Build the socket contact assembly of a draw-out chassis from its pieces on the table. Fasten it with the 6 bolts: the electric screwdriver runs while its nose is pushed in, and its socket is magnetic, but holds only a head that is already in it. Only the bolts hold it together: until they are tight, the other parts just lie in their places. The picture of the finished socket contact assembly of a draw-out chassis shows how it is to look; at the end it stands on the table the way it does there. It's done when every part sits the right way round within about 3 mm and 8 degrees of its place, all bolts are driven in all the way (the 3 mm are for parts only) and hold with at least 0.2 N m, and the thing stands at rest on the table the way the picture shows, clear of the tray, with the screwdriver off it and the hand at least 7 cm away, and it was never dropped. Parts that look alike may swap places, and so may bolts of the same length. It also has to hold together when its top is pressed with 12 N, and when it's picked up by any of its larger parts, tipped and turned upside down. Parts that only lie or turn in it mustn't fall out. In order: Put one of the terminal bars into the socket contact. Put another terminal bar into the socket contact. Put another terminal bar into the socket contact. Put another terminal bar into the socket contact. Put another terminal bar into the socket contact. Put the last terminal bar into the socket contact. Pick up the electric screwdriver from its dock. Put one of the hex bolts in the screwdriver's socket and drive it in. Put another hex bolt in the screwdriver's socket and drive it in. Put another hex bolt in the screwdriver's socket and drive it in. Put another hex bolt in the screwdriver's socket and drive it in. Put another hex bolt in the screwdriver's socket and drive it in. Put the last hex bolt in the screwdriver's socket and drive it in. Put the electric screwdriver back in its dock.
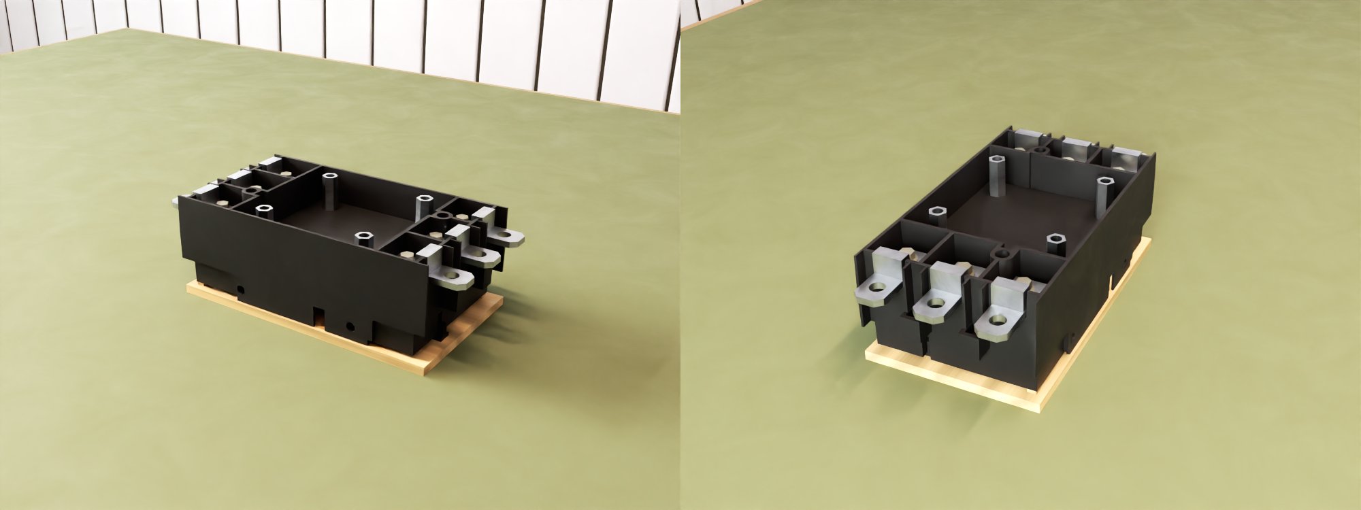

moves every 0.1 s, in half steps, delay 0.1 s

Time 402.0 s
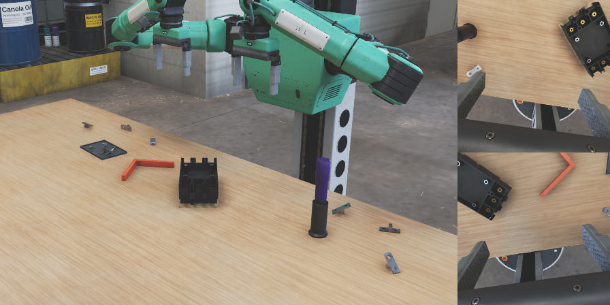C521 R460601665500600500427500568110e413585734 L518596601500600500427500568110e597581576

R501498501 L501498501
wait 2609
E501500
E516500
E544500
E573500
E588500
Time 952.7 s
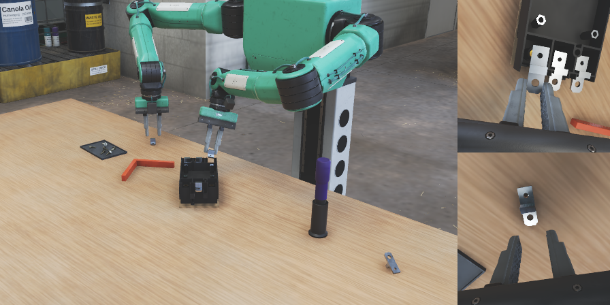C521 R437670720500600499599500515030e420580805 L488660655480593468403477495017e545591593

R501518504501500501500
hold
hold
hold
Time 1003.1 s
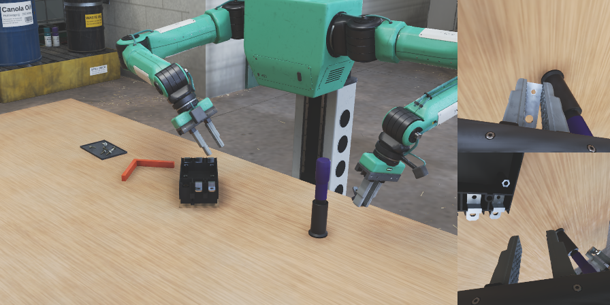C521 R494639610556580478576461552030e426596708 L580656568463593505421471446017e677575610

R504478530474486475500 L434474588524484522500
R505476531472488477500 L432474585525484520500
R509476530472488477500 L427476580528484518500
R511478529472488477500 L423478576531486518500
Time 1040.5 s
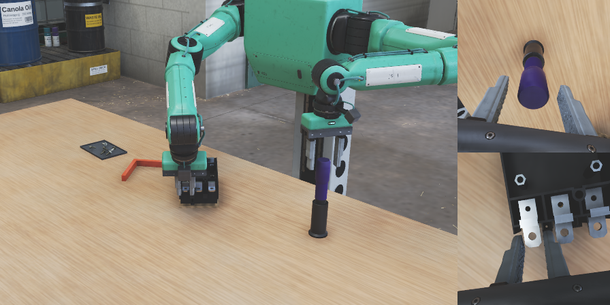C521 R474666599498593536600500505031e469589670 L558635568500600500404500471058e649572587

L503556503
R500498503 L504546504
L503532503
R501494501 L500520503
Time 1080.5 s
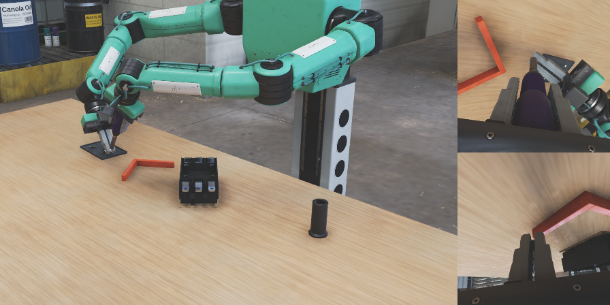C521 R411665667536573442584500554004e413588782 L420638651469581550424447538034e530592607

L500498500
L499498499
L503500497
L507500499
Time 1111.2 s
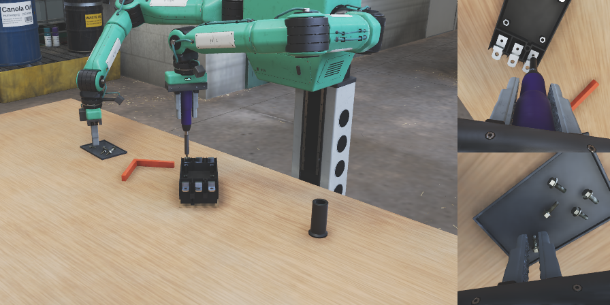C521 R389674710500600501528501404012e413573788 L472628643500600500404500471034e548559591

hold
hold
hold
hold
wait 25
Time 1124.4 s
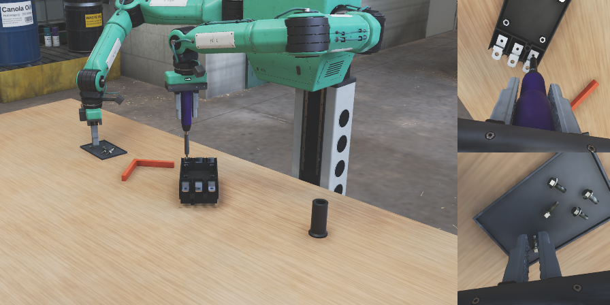C521 R389674710500600501528501404012e413573788 L472628643500600500404500471034e548559591

hold
hold
hold
hold
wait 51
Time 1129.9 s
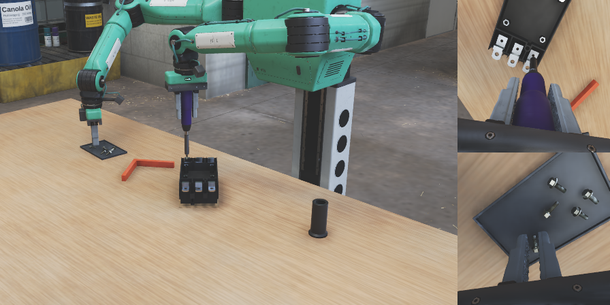C521 R389674710500600501528501404012e413573788 L472628643500600500404500471034e548559591

hold
hold
hold
hold
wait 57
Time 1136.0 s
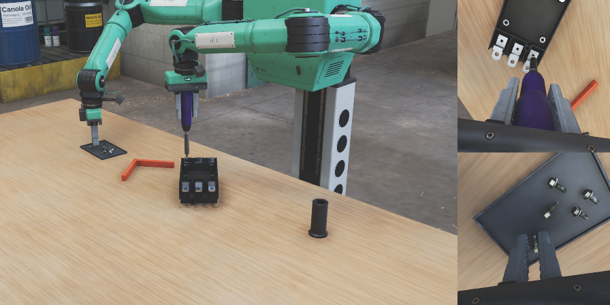C521 R389674710500600501528501404012e413573788 L472628643500600500404500471034e548559591

hold
hold
hold
hold
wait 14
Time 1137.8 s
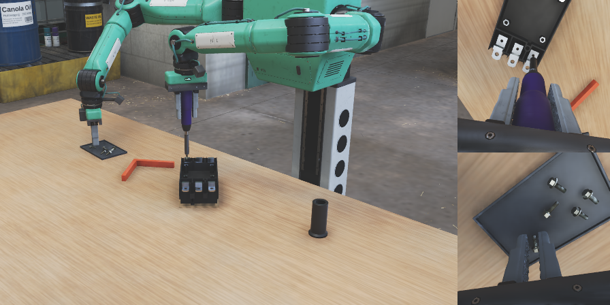C521 R389674710500600501528501404012e413573788 L472628643500600500404500471034e548559591

hold
hold
hold
hold
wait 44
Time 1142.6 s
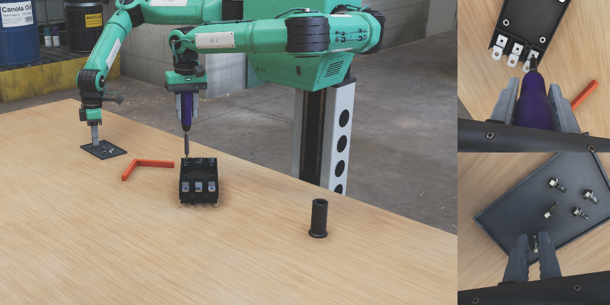C521 R389674710500600501528501404012e413573788 L472628643500600500404500471034e548559591

hold
hold
hold
hold
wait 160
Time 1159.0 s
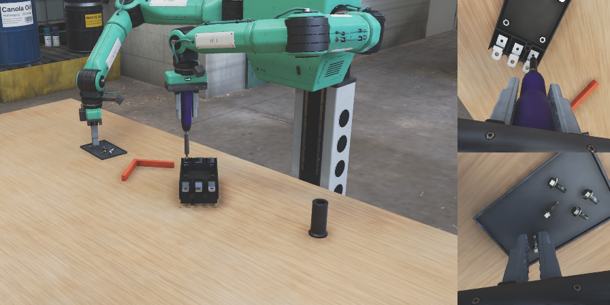C521 R389674710500600501528501404012e413573788 L472628643500600500404500471034e548559591

hold
hold
hold
hold
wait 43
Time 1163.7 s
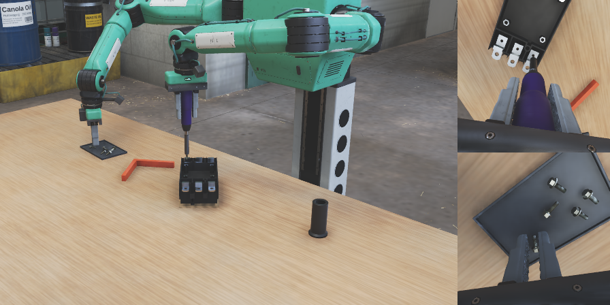C521 R389674710500600501528501404012e413573788 L472628643500600500404500471034e548559591

hold
hold
hold
hold
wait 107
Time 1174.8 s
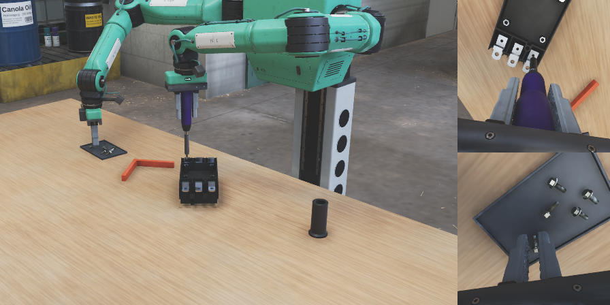C521 R389674710500600501528501404012e413573788 L472628643500600500404500471034e548559591

hold
hold
hold
hold
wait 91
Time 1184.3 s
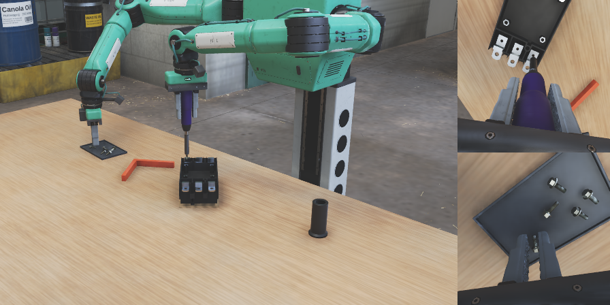C521 R389674710500600501528501404012e413573788 L472628643500600500404500471034e548559591

hold
hold
hold
hold
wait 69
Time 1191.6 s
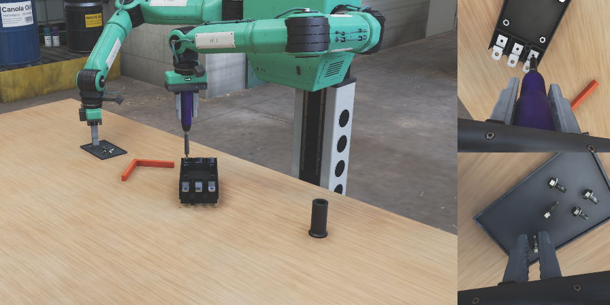C521 R389674710500600501528501404012e413573788 L472628643500600500404500471034e548559591

hold
hold
hold
hold
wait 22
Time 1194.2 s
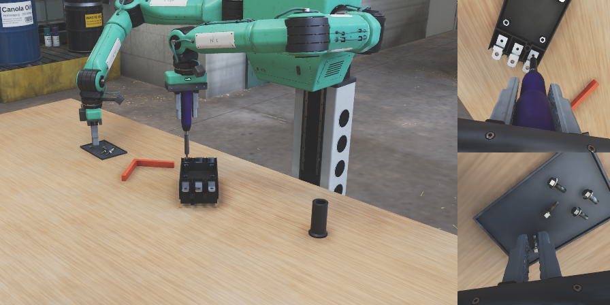C521 R389674710500600501528501404012e413573788 L472628643500600500404500471034e548559591

hold
hold
hold
hold
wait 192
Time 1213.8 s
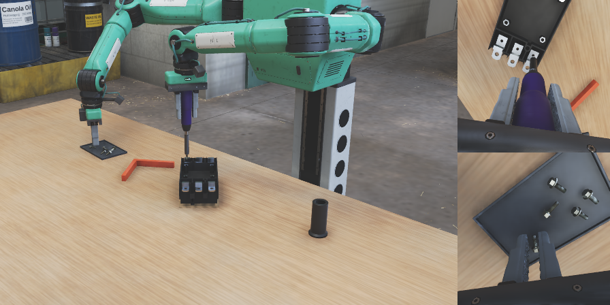C521 R389674710500600501528501404012e413573788 L472628643500600500404500471034e548559591

hold
hold
hold
hold
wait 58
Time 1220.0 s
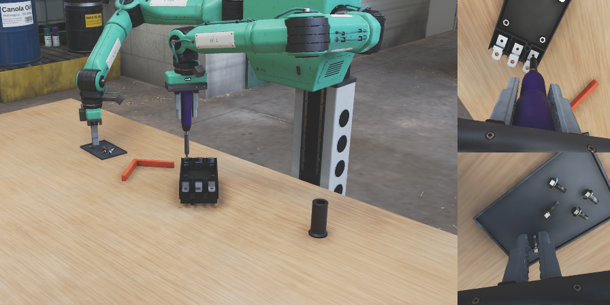C521 R389674710500600501528501404012e413573788 L472628643500600500404500471034e548559591

hold
hold
hold
hold
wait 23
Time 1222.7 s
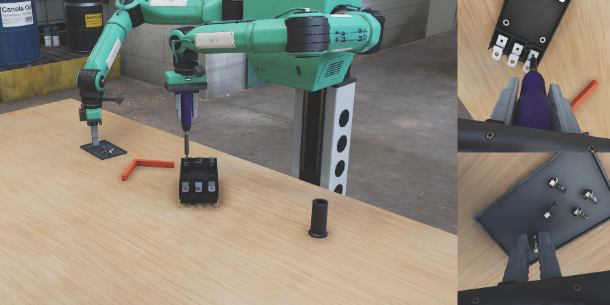C521 R389674710500600501528501404012e413573788 L472628643500600500404500471034e548559591

hold
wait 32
R501500501 L504500502
R501504501 L504504502
R500508500 L504508502
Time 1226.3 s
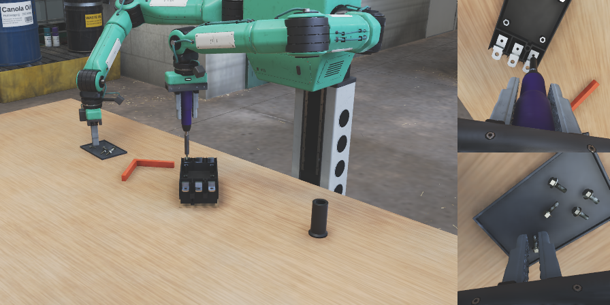C521 R389675710500600501528501404012e413574788 L472629644500600500404500471034e548559591

R500510500 L503510500
R501510499 L503510500
R503508500 L503508500
R503506500e496498487 L503504500
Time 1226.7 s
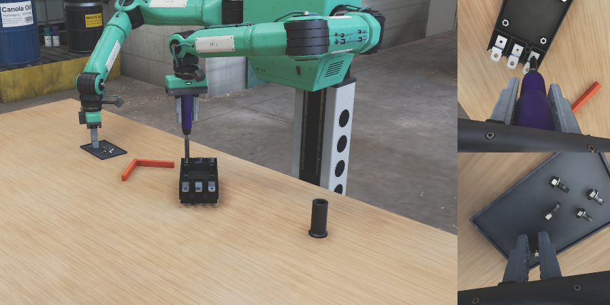C521 R389677710500600501528501404012e413574787 L472631644500600500404500471034e548560591

L503500503
R501498499500500500488
L500496500
L500496497
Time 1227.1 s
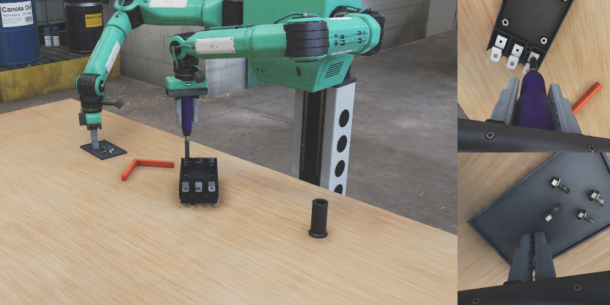C521 R389678710500600501528501404004e413574786 L472632644500600500404500471034e547561591

L502496496
L502496496
L504496496
R503496500 L506498497
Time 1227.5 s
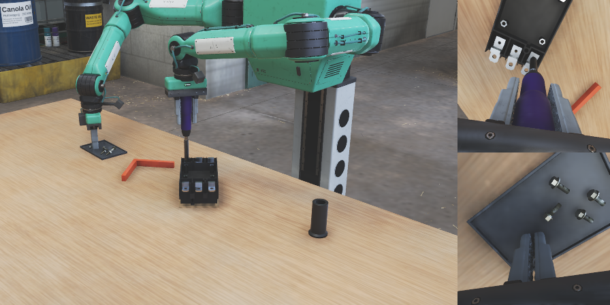C521 R389678710500600501528501404004e413574786 L471632643500600500404500471034e547561591

R503488500 L506498500
R503478500 L506496503
R503470500 L506494506
R503472497 L504496504
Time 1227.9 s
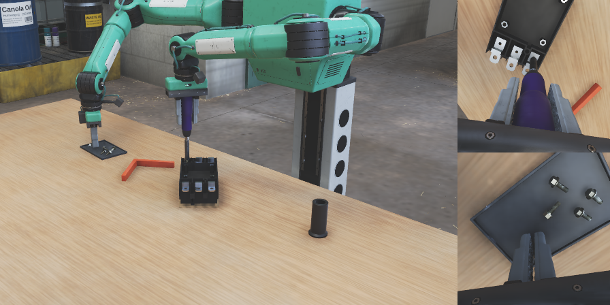C521 R389676710500600501528501404004e413573787 L472632643500600500404500471034e548562591

R503484500 L500498500
hold
hold
hold
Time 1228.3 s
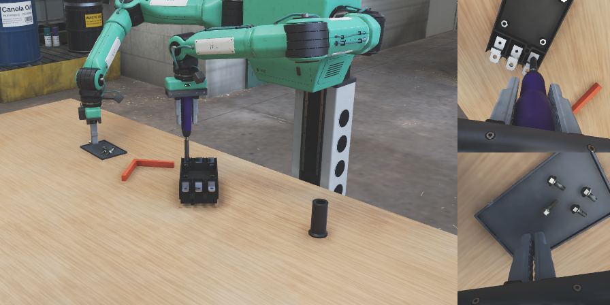C521 R389673710500600501528501404004e413573788 L472632643500600500404500471034e548562591

L503496500
hold
hold
hold
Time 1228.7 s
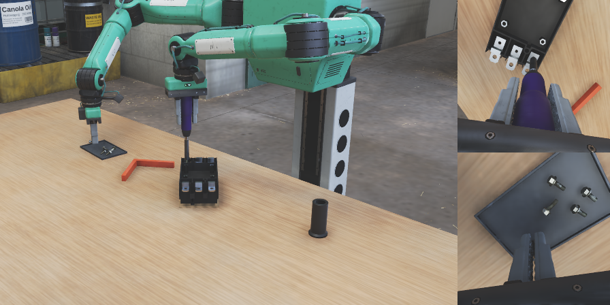C521 R389673710500600501528501404004e413573788 L472632643500600500404500471034e548562591

hold
hold
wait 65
R504490499499498501500 L503500500
R507478496497496500500 L504502499
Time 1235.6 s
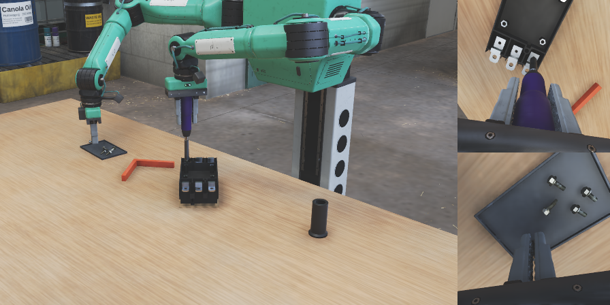C521 R389673710500600501528501404004e413573788 L472632643500600500404500471034e548562591

R514470489493490501500 L506504500
R524468482489480500500 L504506502
R533472474484472501500 L503506503
R537476470482468501500 L503502503
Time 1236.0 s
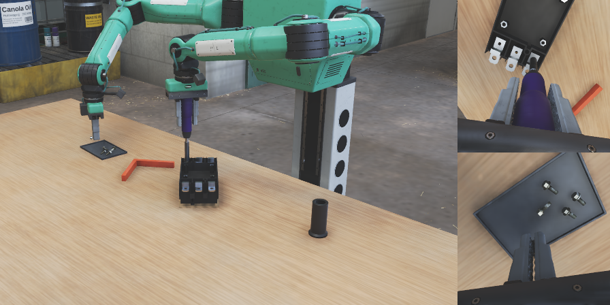C521 R391668708500600496535496407004e414572791 L472634643500600500404500471034e548563591

R542482468482468504500 L503500503
R543484467482466504500 L501500501
R543486464480466505500 L499502499500500500500
R543488464480468505500e500498500 L500502497
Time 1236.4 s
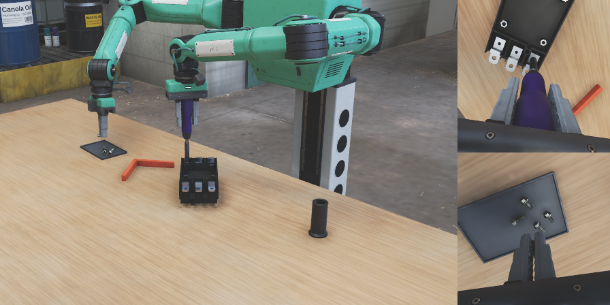C521 R399664701500599483557486419004e415572794 L472634643500600499404500471034e547563591

R543490464480468508500 L502500496
R543490464481468509500 L504500496
R543490464481468509500 L506502497
R543486464480468511500 L507502499
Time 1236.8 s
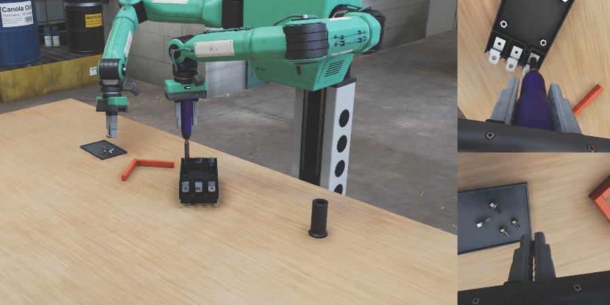C521 R408663693501595470575479437004e415572795 L472634643500600500404500471034e547563591

R543488464478468512500
R543490464480470514500 L506500500
R545492463480470514500 L504500502
R548494463481472515500e493504484 L501500499
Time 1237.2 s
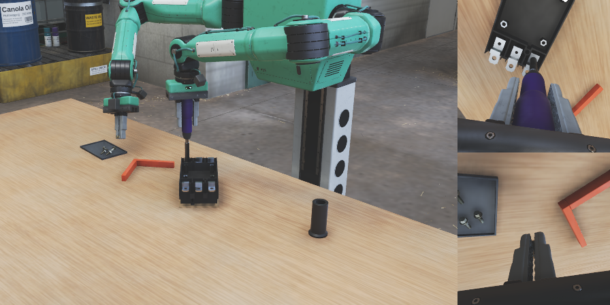C521 R416661686501590457589479459004e415573795 L472634643499600500404499471034e548563591

R548494463481472515500 L500500497
R545492463480472517500
R543492464480472517500
R543492464480472519500
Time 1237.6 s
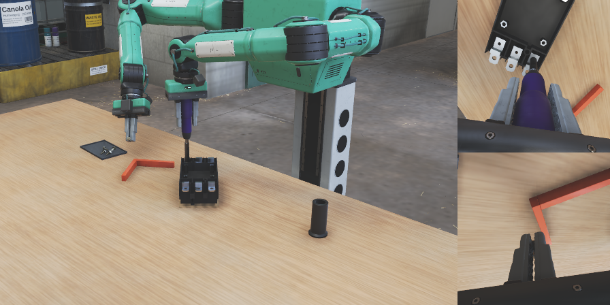C521 R425660678502583445597485481004e414575792 L472634643500600500404500471034e547563591

R540490467483476519500
R537490470485480517500
R533488474487484512500e495508480
R527492479493490507500 Le497496503
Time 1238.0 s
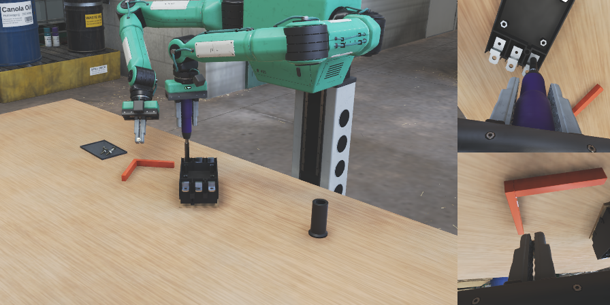C521 R434658671502576435600497499004e414578789 L472634643500600500404500471034e547563591

R519494485496496504500
R510496493
hold
hold
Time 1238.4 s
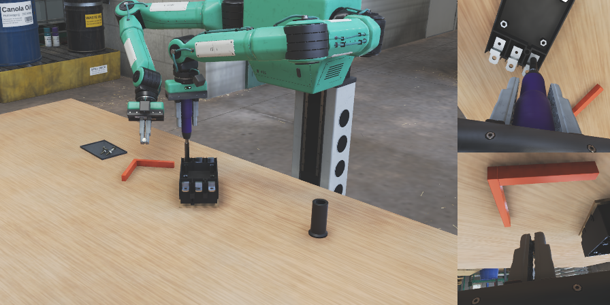C521 R437657668502574432600501504004e413579787 L472634643500600500404500471034e547563591

hold
hold
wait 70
L503506500
L504512499
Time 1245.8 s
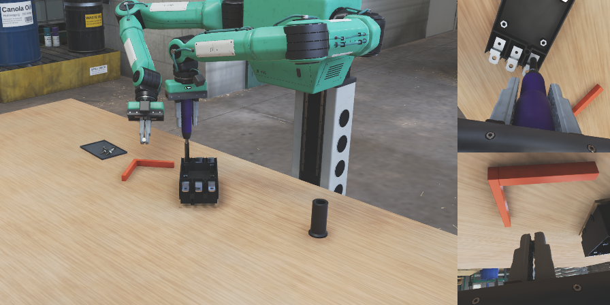C521 R437657668502573432600501504004e413579787 L472634643500600500404500471034e547563591

L503512497
L503512497
hold
hold
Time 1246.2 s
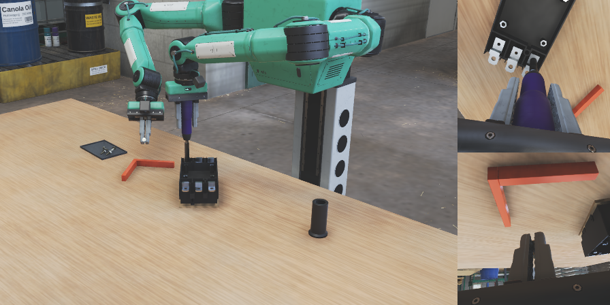C521 R437657668502573432600501504004e413579787 L472635643500600500404500471034e547563591

hold
L501512499
hold
hold
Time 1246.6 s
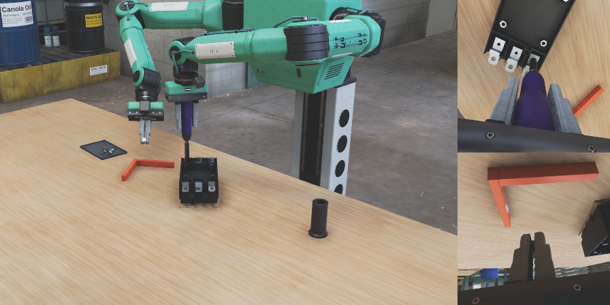C521 R437657668502573432600501504004e413579787 L472635643500600500404500470034e547564591

hold
hold
hold
hold
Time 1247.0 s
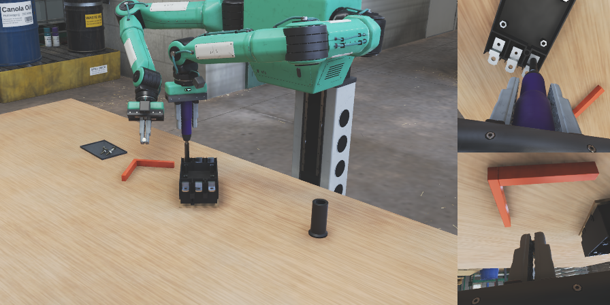C521 R437657668502573432600501504004e413579787 L472635643500600500404500471034e547564591

L503510497
L503512497
hold
hold
